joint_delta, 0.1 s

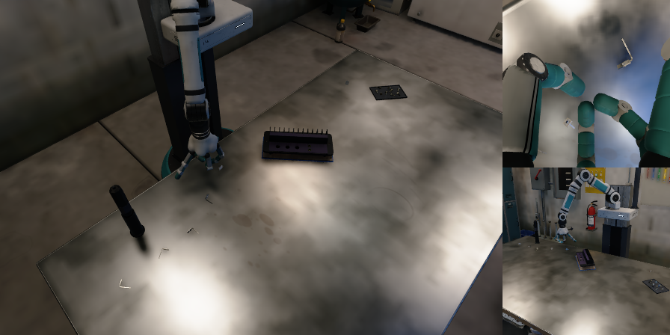R joints 40 50 104 0 26 -51, 447 -325 62, 0 1 -100, 98 19 0, 15, tips 0 -16 133, 111 -36 131, 9 13 132, -9 12 133, -113 -37 129. Torso joints 755. Base. Camera 1129 -772 973, -46 46 -76, 71 70 -1

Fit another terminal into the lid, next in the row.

R485510506499479526501t500500501i502499498m500500500r500500500l500499500 B500500500
